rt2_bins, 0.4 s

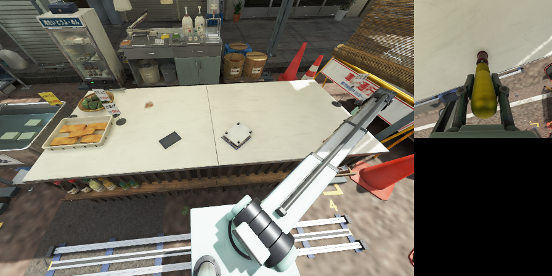R 547 -793 192, 0 0 -100, -35 -94 0, 35. Base. Head -5 52. Camera 30 163 852, 61 -6 -79, -9 -100 0

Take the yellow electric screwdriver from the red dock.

0 127 128 171 128 128 128 255 128 128 128 128 128
